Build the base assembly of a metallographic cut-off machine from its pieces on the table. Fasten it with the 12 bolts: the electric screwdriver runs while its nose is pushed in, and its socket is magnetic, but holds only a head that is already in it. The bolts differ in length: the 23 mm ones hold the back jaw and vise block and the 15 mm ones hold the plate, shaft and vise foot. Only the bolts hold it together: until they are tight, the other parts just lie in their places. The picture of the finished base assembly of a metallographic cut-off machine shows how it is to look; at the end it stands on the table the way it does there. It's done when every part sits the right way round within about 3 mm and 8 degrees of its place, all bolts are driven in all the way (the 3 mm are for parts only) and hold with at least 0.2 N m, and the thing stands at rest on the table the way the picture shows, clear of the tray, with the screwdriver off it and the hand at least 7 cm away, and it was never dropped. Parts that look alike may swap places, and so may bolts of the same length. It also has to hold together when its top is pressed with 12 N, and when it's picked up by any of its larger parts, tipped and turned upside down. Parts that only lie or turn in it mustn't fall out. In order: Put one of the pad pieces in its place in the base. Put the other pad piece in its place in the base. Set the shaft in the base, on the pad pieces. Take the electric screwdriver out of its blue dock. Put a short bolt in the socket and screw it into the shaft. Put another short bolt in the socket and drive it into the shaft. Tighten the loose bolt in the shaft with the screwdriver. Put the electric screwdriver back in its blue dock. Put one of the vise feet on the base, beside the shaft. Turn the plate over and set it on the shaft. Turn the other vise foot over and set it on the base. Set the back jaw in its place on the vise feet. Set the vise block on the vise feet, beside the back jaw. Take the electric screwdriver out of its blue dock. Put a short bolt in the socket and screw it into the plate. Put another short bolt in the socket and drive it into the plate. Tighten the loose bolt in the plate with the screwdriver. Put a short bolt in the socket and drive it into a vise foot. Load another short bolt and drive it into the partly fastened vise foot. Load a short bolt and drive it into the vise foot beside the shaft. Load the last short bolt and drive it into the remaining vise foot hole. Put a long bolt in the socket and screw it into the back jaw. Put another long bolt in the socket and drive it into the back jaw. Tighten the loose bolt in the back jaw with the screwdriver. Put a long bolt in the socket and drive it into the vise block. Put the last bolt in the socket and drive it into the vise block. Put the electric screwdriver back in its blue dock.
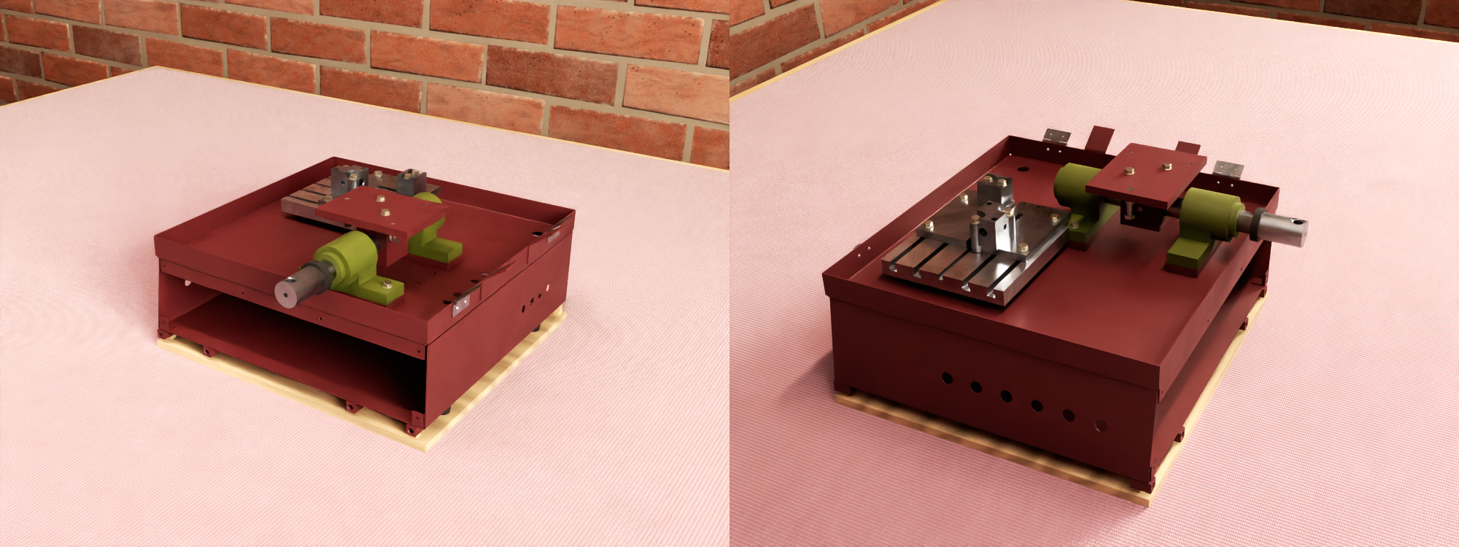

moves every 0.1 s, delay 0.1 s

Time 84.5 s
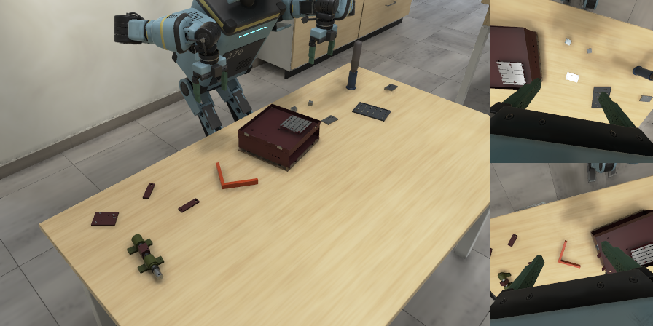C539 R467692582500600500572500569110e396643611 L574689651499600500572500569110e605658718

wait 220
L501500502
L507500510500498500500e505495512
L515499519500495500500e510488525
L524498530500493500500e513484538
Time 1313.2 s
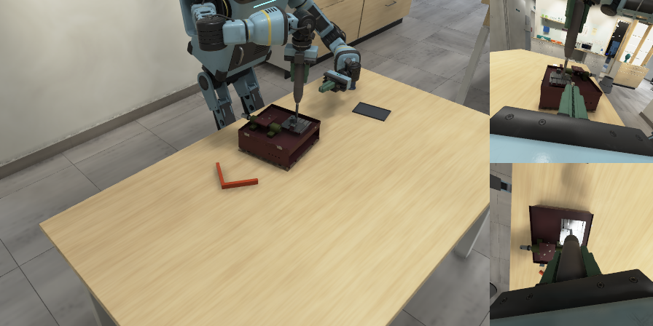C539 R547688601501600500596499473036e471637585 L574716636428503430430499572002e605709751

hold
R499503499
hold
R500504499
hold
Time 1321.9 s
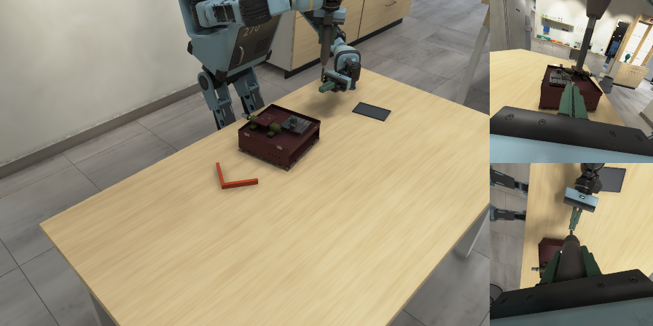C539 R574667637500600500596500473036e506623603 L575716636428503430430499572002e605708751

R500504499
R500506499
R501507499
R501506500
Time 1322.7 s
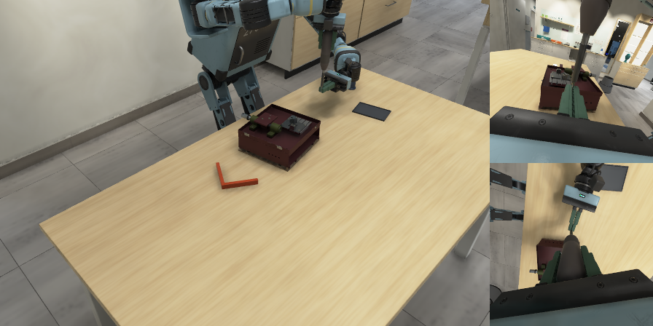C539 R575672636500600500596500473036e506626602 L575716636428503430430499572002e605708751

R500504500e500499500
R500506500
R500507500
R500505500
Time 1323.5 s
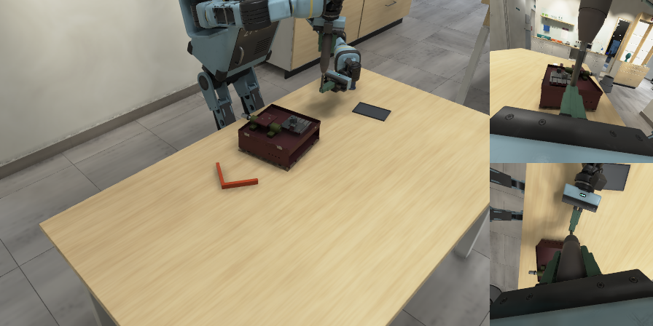C539 R575675636500600500596500473036e506627602 L575717636429504430430499572000e605708751

R501499501
R501499501
hold
R500500500
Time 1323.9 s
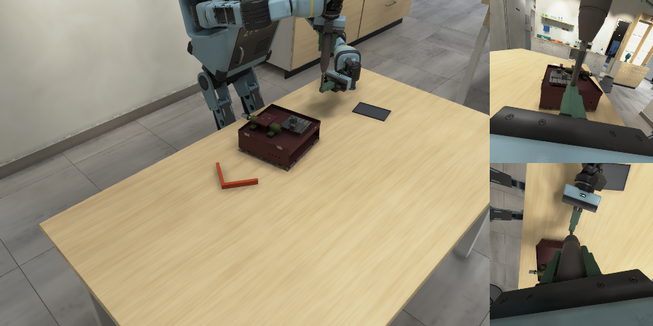C539 R575674636500600500596500473036e507626602 L575716636429504430430499572000e605708751

hold
hold
R500500500
hold
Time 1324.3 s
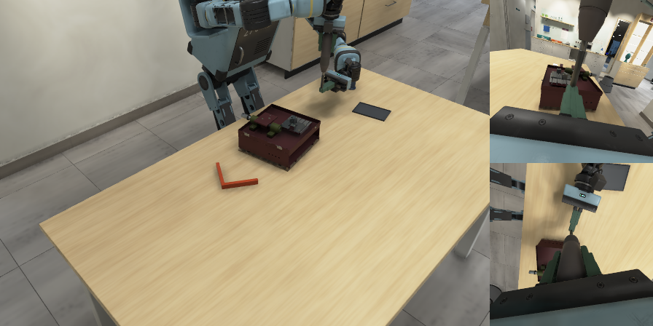C539 R575674636500600500596500473036e506626602 L575716636428503430430499572000e605708751

hold
hold
hold
hold
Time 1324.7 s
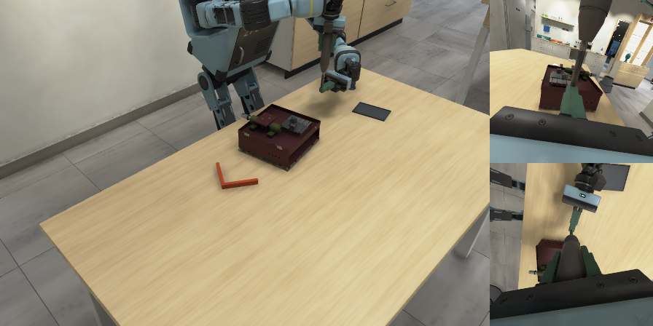C539 R575674636500600500596500473036e506626602 L575716636429503430430499571000e605708751

hold
hold
hold
hold
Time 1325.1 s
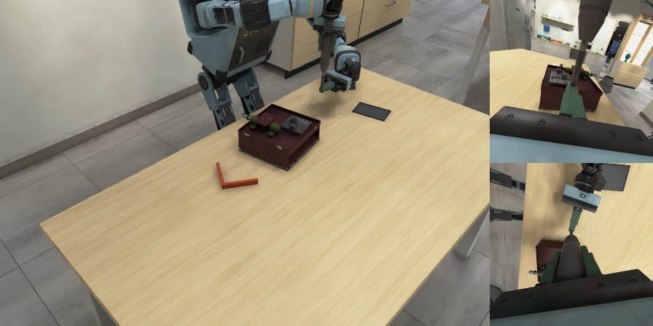C539 R575674636500600500596500473036e506626602 L575716636429503430430499572000e605708751

hold
hold
hold
hold
hold
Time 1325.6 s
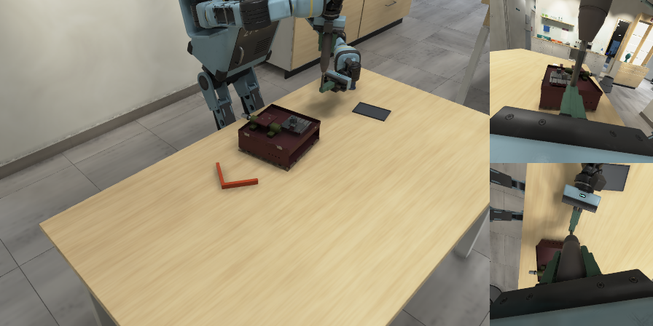C539 R575674636500600500596500473036e506626602 L575716636429503430430499571000e605708751

hold
hold
hold
R500499500
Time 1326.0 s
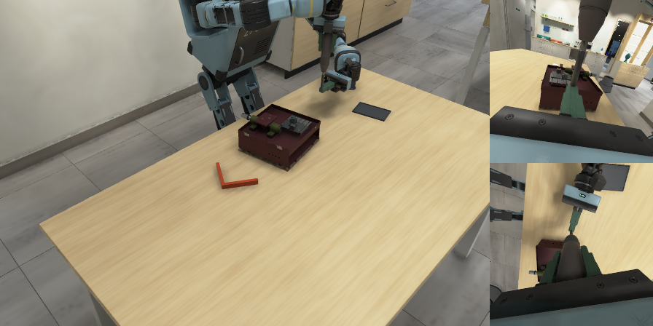C539 R575674636500600500596500473036e506626602 L575716636428503430430499572000e605708751

L500499500500500500514
L500500501500500500513
L500500501
hold
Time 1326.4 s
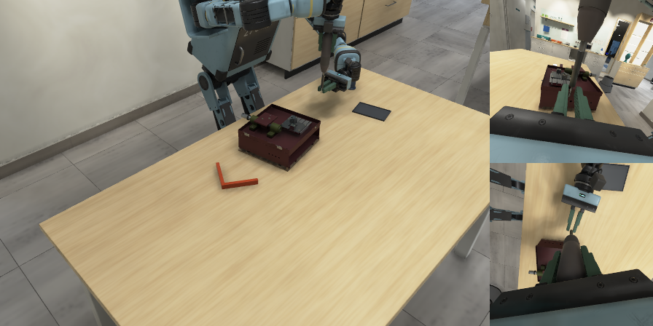C539 R575674636500600500596500473036e506626602 L575716636428503430430499572013e605708751

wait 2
R500497500
R500495500
R500490500
R500484500
R499480500
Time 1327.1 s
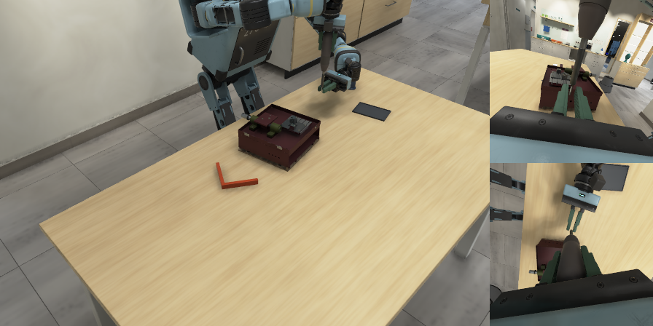C539 R575672636500600500596500473036e506626602 L575716636428503430430499572013e605708751

R499480500
R499484501
R499489501
R500495500
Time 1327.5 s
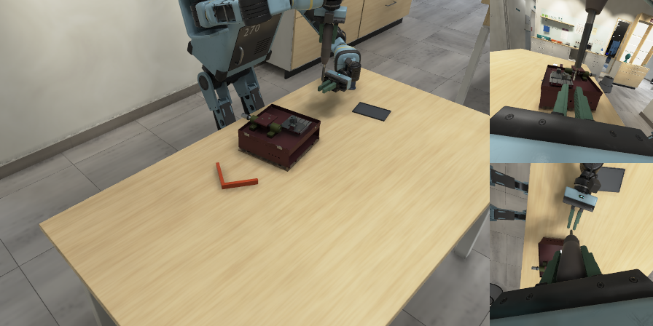C539 R575665636500600500596500473036e506622603 L575716636429503430430499572013e605708751

hold
hold
hold
hold
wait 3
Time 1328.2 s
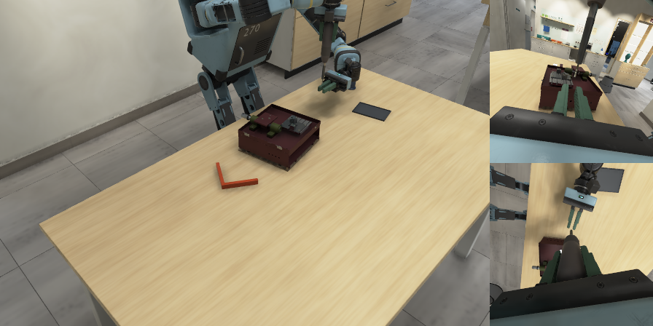C539 R575664636500600500596500473036e506622603 L575716636428503430430499572013e605708751

hold
hold
hold
hold
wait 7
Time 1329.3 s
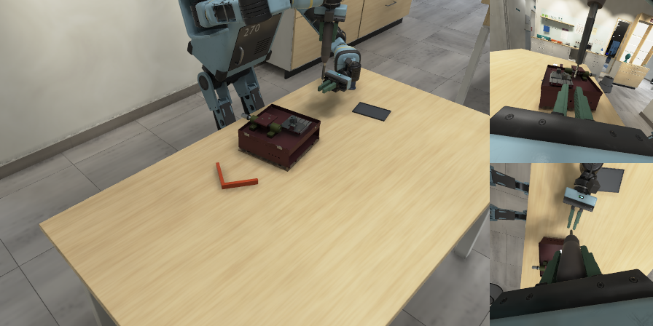C539 R575664636500600500596500473036e506622603 L575716636429503430430499572013e605708751

hold
hold
hold
hold
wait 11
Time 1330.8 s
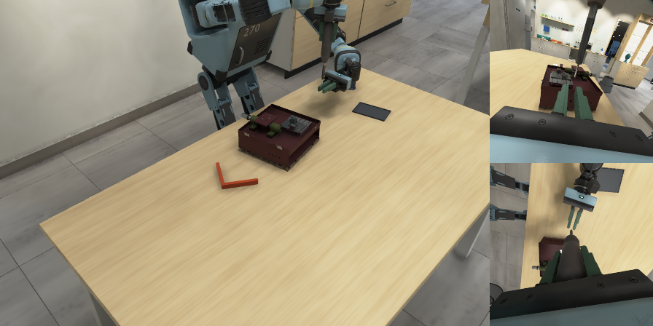C539 R575664636500600500596500473036e506622603 L575716636428503430430499572013e605708751

hold
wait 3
R497499498
R490500491
R482501481e480500486
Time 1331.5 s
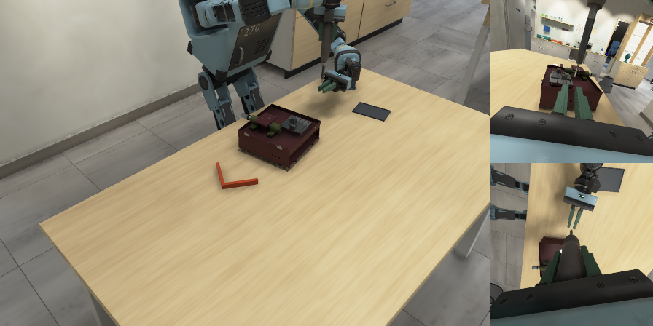C539 R574664635500600500596500473036e506622603 L575716636429503430430499572013e605708751

R473504470 Le500500499
R467507464
R465504462
R463511461
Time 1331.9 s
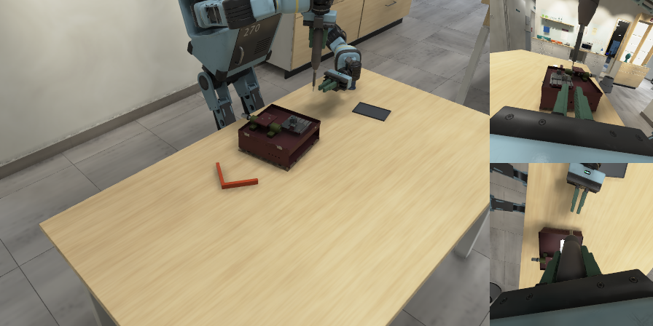C539 R562666622501600500596499473036e493622595 L575716636429503430430500572013e605708751

R464505461
R467503463
R472503468
R478504475
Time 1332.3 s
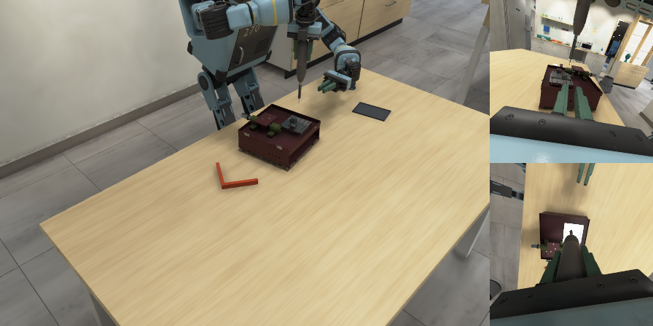C539 R547670605501600500596499473036e475628587 L575716636429503430430499572013e605708751

R485505484
R492506491 L500500500
R497506496
R500505499
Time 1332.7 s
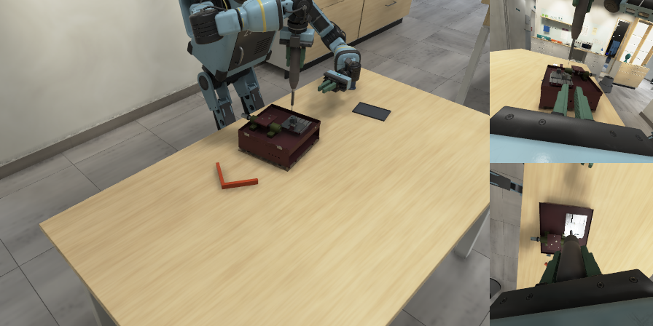C539 R541673599501600500596499473036e467631586 L575716636429503430430499572013e605708751

R501503500
R500501501
hold
R500499500
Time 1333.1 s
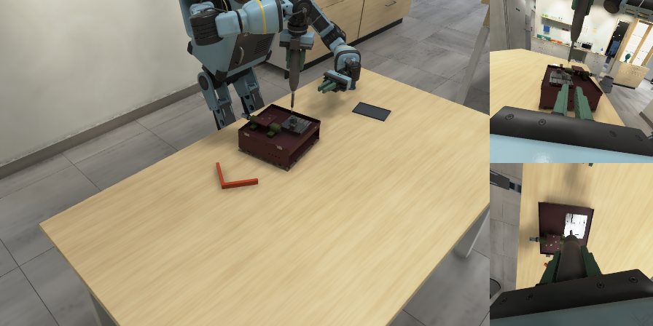C539 R542674599500600500596500473036e467632585 L575716636429503430430499572013e605708751

hold
hold
hold
hold
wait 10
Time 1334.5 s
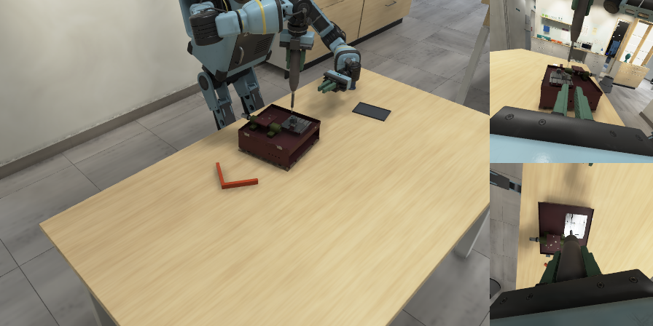C539 R542674599500600500596500473036e467632585 L575716636428503430430499572013e605708751

hold
hold
hold
hold
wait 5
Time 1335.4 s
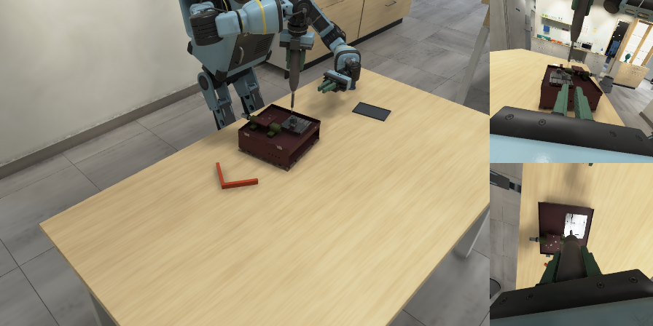C539 R542674599500600500596500473036e467632585 L575716636428503430430499572013e605708751

hold
hold
hold
hold
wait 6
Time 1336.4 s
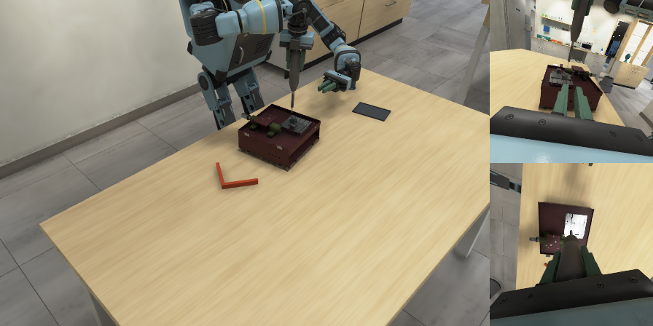C539 R542674599500600500596500473036e467632585 L575716636428503430430499572013e605708751

R500500501
R500502500
R499505500
R499507500
R499507501e499500500
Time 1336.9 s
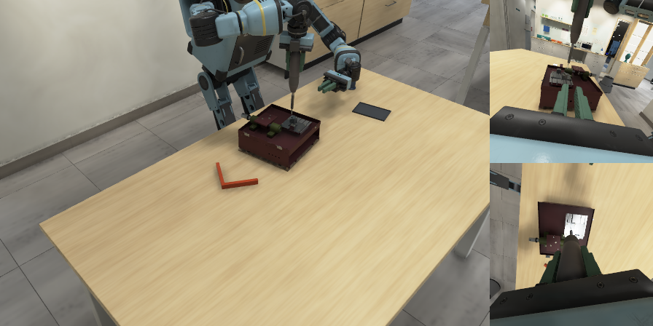C539 R541676599500600500596500473036e466633585 L575716636428503430430499572013e605708751

R500507501
R500506501
R499505500
R500503500
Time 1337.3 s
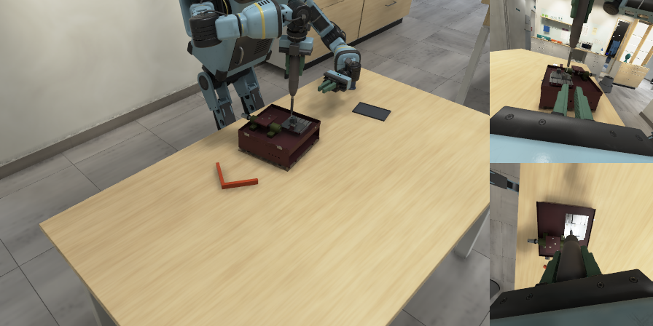C539 R541680599500600500596500473036e466634585 L575716636429503430430499572013e605708751

R501503500
R501502500
R500501501
hold
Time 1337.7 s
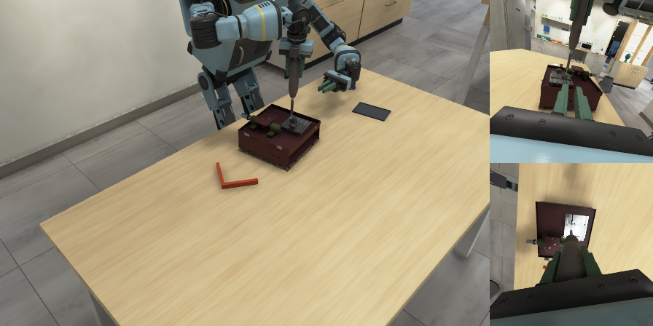C539 R542681599500600500596500473036e466635585 L575716636428503430430499572013e605708751

R500500500
R501500500
hold
R500500501
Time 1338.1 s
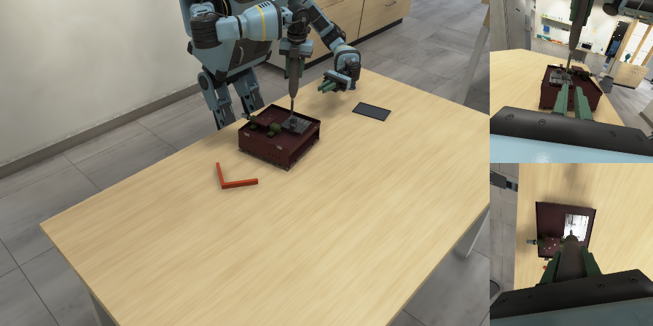C539 R542682599500600500596500473036e466635585 L574716636428503430430499572013e605708751

R499499502
hold
R498498500
R499499499
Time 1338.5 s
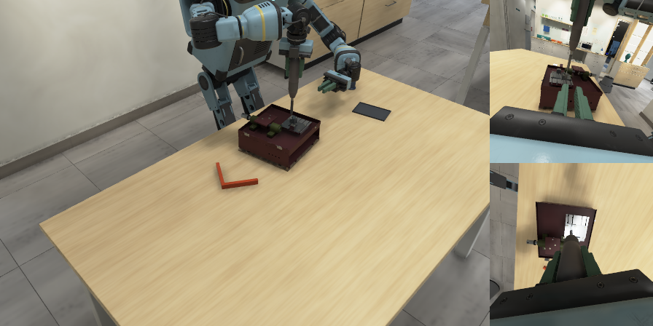C539 R541682600500600500596500473036e466635585 L574716636428503430430499572013e605708751

R500499498
hold
R501498500
R501499501
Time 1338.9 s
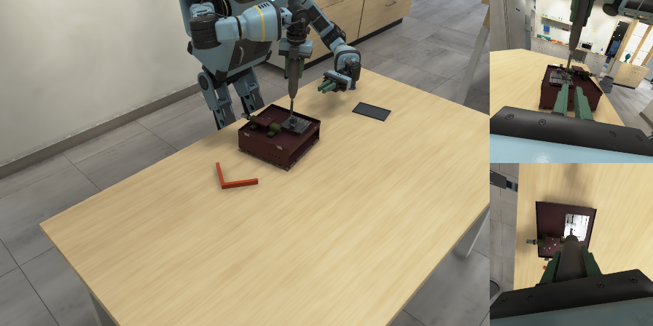C539 R541682599500600500596500473036e466635585 L575716636428503430430499572013e605708751

hold
R500500501
hold
hold
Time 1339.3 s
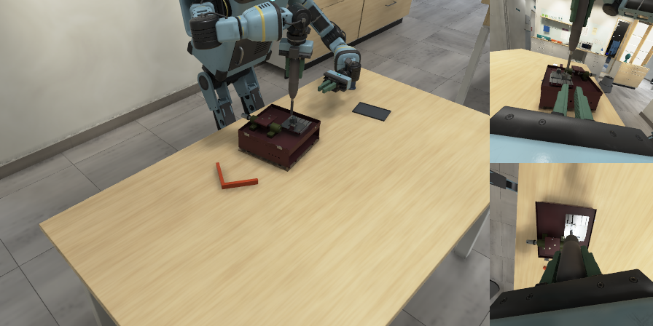C539 R541682599500600500596500473036e466635585 L575716636429503430430499572013e605708751

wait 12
R500500500
R500502500
R500503500
R500504500
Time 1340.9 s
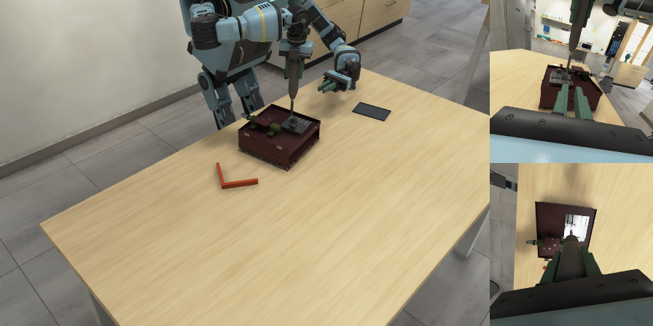C539 R541683599500600500596500473036e466635585 L575716636428503430430499572013e605708751

R500503500
R500503500
R500502500
R500502500
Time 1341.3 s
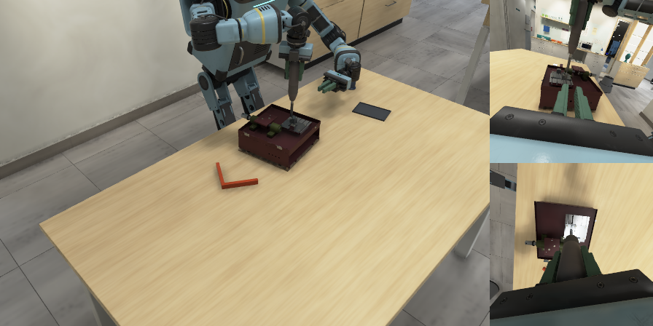C539 R541685599500600500596500473036e466636584 L575716636428503430430499572013e605708751

R500502500
R500503500
R500504500
R500503501
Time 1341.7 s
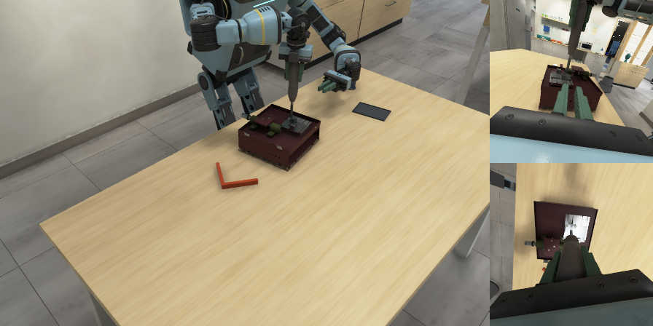C539 R541686599500600500596500473036e466637584 L574716636429503430430499572013e605708751

hold
R500503500
hold
hold
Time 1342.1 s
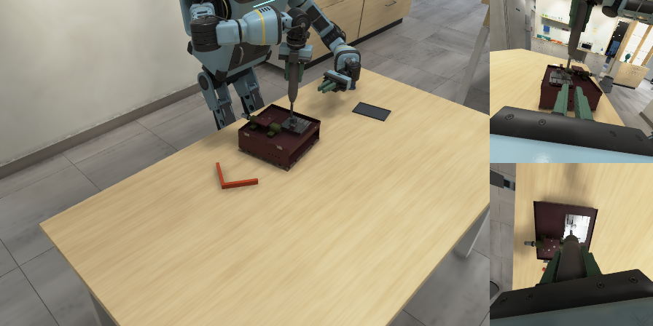C539 R541686599500600500596500473036e466637584 L574716636429503430430499572013e605708751

hold
hold
R500503500
hold
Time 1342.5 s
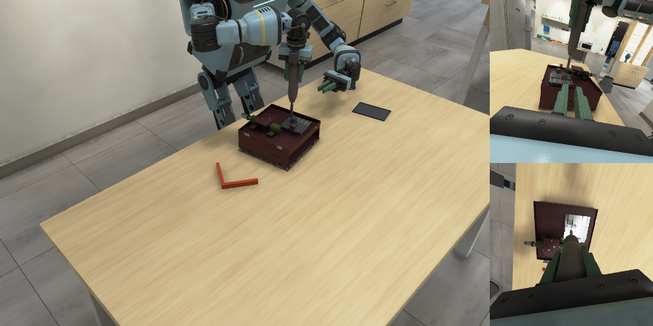C539 R541686599500600500596500473036e466637584 L574716636428503430430499572013e605708751

R501503500
hold
hold
R500503501
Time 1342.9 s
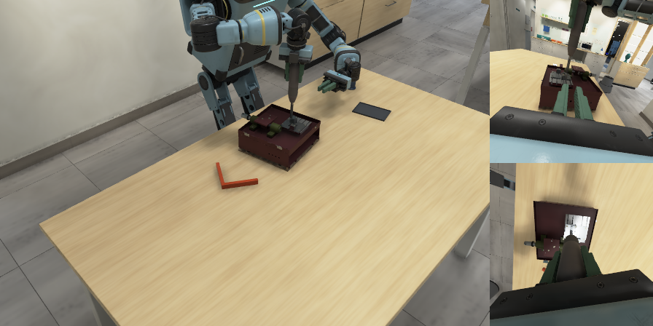C539 R542687599500600500596500473036e466637584 L574716636428503430430499572013e605708751

hold
hold
R500503500
hold
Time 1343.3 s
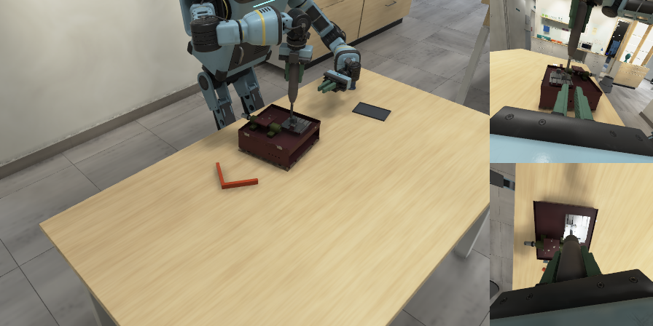C539 R542687599500600499596500473036e466637584 L574716636428503430430499572013e605708751

hold
hold
hold
hold
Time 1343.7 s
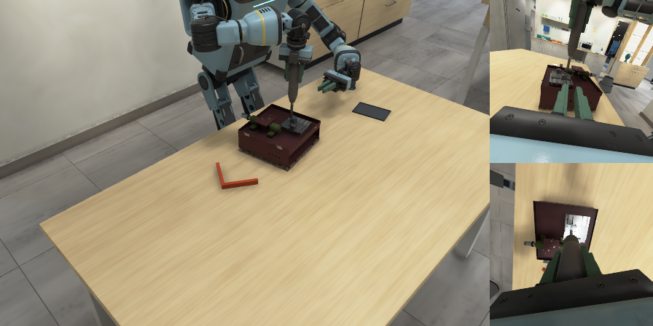C539 R541687599500600500596500473036e466637584 L574716636429503430430499572013e605708751

hold
hold
hold
hold
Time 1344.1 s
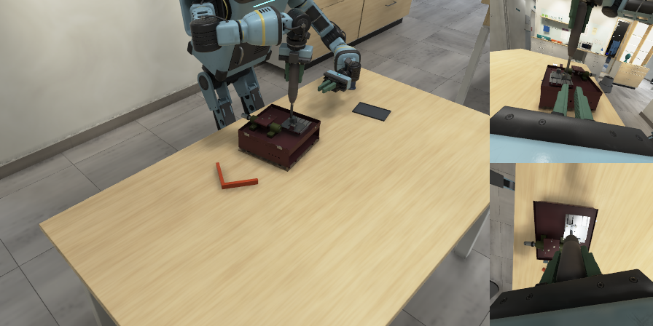C539 R541687599500600500596500473036e466637584 L574716636429503430430499572013e605708751

hold
hold
R500502500
hold
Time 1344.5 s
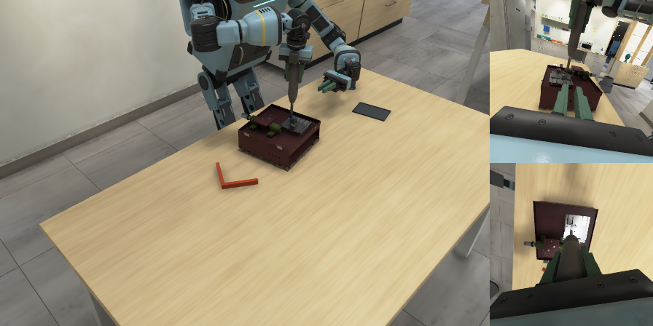C539 R541687599500600500596500473036e466637584 L574716636429503430430499572013e605708751

hold
hold
hold
hold
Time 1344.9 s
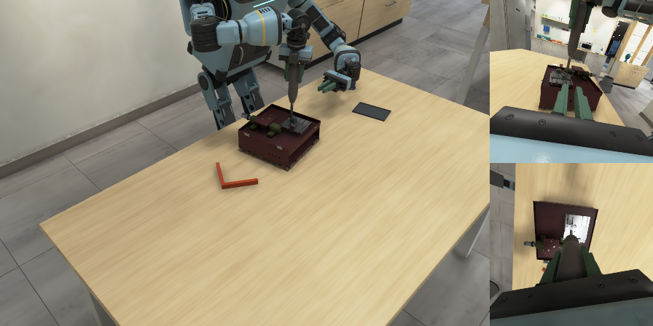C539 R541687599500600500596500473036e466637584 L574716636429503430430499572013e605708751

hold
hold
hold
hold
